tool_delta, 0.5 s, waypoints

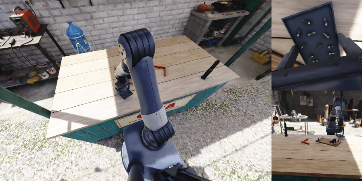R -104 652 448, 0 100 0, -79 0 -62, 96. Base. Camera 1469, 0 82 57, 100 0 0

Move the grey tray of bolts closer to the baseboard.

R567451512500501517494 B500500500
